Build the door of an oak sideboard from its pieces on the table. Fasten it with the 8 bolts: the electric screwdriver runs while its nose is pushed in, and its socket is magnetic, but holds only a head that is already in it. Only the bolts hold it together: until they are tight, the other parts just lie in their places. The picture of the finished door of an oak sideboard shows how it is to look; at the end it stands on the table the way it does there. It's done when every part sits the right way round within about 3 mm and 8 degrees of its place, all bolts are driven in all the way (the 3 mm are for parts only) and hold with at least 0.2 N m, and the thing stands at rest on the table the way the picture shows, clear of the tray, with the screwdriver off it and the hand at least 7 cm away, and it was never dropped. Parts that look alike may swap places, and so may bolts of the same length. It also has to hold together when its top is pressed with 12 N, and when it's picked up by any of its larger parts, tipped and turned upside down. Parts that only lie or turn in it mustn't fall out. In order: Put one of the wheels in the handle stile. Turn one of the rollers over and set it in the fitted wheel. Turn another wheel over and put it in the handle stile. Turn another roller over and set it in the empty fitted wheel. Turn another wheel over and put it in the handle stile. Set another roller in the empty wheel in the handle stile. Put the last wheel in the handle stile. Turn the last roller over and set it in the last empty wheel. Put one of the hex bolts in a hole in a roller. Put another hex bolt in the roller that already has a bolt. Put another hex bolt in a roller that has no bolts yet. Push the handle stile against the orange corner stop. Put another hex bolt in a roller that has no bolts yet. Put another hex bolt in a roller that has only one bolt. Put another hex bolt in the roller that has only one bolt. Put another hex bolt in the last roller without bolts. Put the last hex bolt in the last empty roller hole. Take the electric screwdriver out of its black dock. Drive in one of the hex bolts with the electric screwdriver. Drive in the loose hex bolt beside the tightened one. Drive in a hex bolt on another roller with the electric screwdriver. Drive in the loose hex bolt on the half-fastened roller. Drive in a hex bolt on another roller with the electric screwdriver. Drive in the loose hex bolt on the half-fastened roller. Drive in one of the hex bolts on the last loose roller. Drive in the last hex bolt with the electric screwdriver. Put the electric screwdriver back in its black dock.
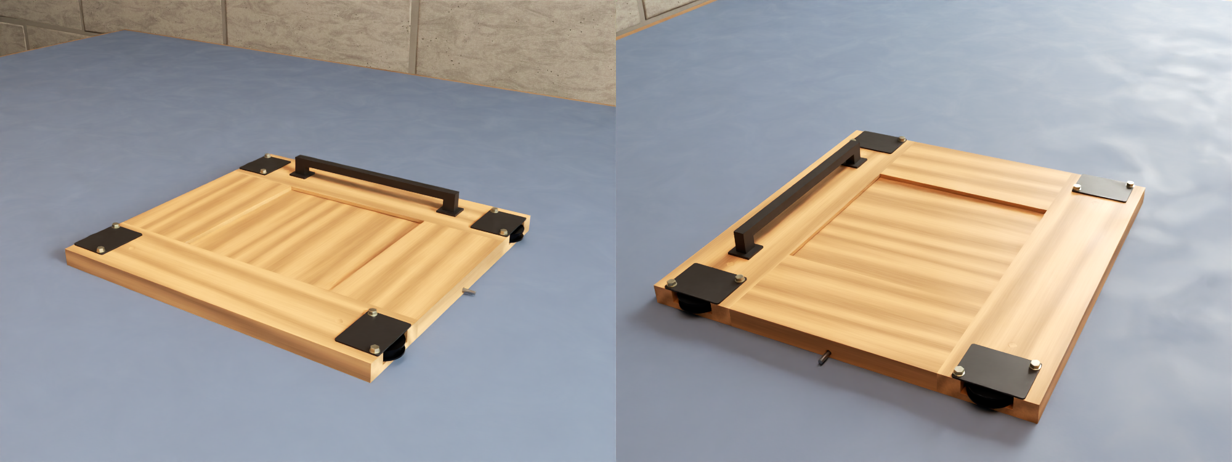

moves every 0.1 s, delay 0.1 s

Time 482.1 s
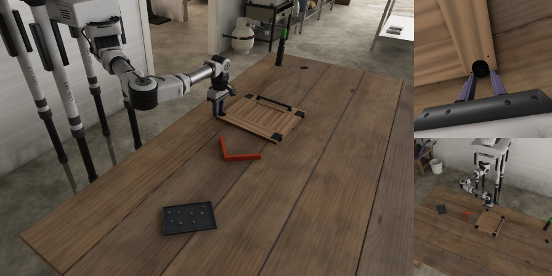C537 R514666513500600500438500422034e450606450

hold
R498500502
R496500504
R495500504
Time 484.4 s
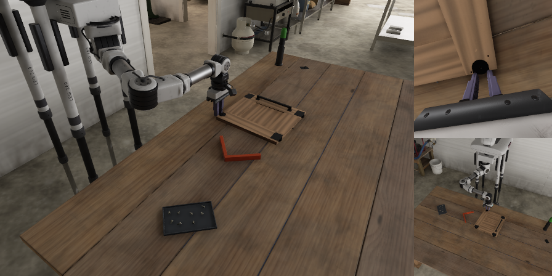C537 R514666513500600500438500422020e450606450

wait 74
R499497501
R497490502
R497483505500501500496
R501478507501503501500
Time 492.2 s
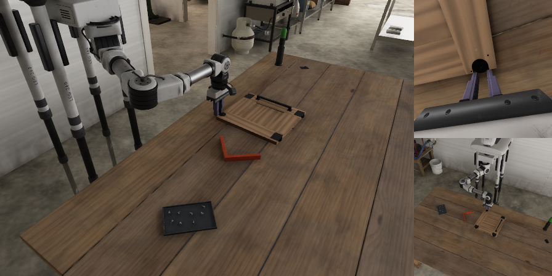C537 R514663514500600500438500422020e451604450

R507474513502508502500
R514471521504516504500
R520473530506523505500e527496520
R525480537508528506500
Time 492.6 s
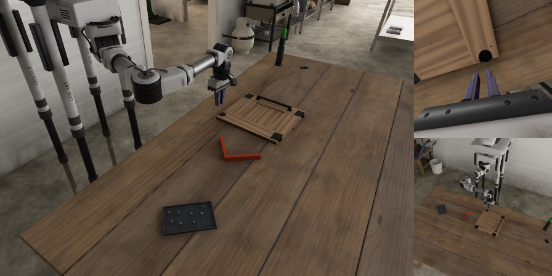C537 R517652521496600504426500433016e458600455

R527490540509530506500
R527498539509529505500
R524503534508526503500
R519506528507522502500
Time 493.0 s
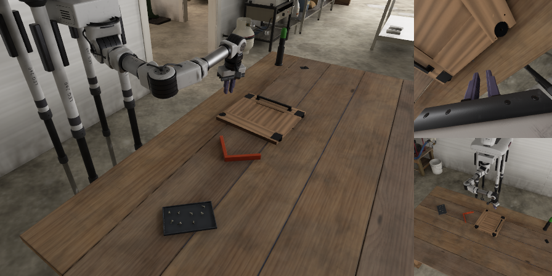C537 R528649536493598518405499468016e468603464

R514506521506517501500
R510505513504511500500
R506502507503506499500
R502501503
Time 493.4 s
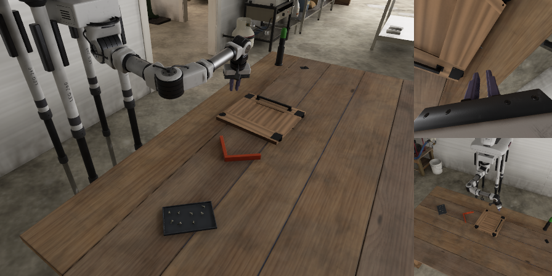C537 R534651544497596526401499489016e470605467

R500500501501501500500
hold
hold
hold
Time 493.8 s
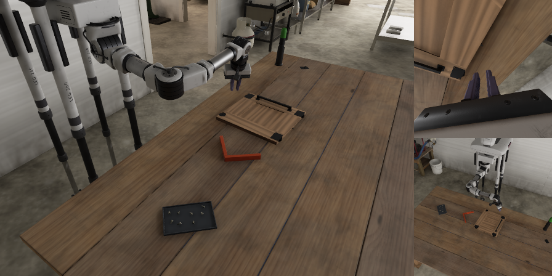C537 R534651544497596528400500491016e470606467

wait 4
B501502500
B501505500
R501501500 B502509500
B503512500
B504515500
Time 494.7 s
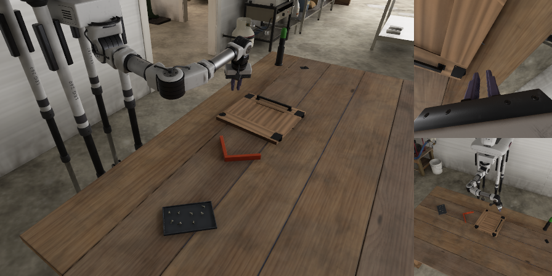C537 R536651546497596528400500491016e473606469

B505518500
B506521500
B506523500
B507526500
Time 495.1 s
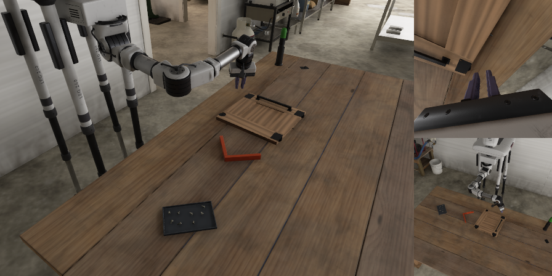C537 R541651550497596528400500491016e477606473

B508529500
B509532500
B509534500
B509536500
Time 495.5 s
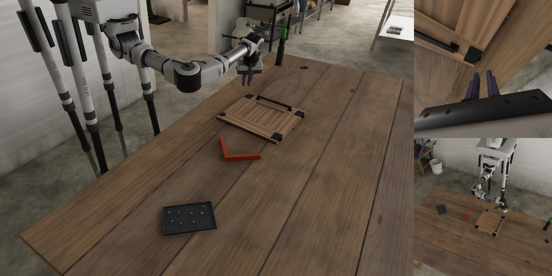C537 R552651560497596528400500491016e489606483

B510538500
B511540500
B512542500
B512543500
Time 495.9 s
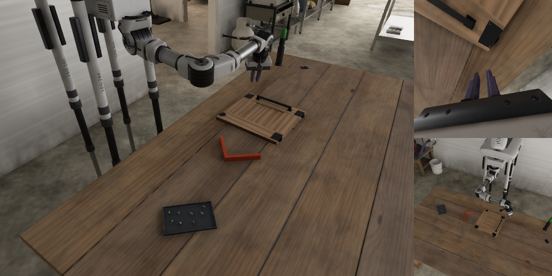C537 R564651570497596528400500491016e502606494

B512544500
B512545500
B512547500
B512548500
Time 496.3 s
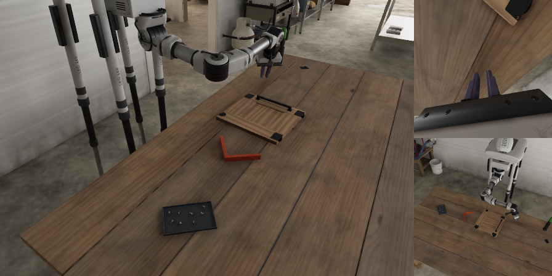C537 R576651581497596528400500491016e513606504

B513548500
B513548500
B513548500
B513548500
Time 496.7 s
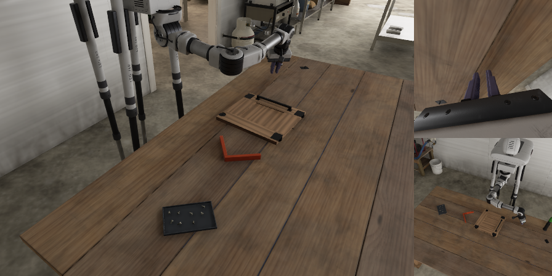C537 R594651596497596528400500491016e532606520

B513547500
B513547500
B512546500
B512546500
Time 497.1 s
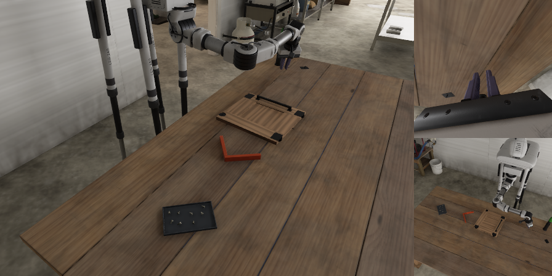C537 R609651609497596528400500491016e547606534

B512544500
B512543499
B511541500
B510540500
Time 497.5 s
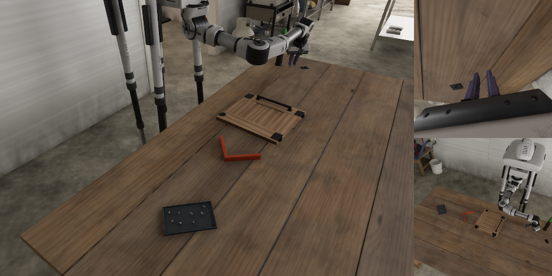C537 R623651622497596528400500491016e561606546

B510538500
B510535500
B509533500
B508531500
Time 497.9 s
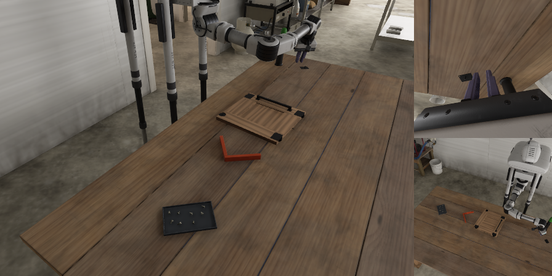C537 R635651632497596528400500491016e572606556

B507528500
B507525500
B506523500
B506520500
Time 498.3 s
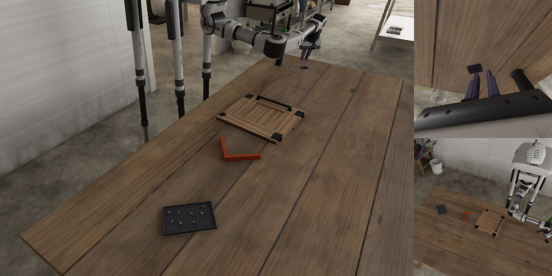C537 R644651640497596528400500491016e581606563

B505517500
B504514500
B503511500
B502508500
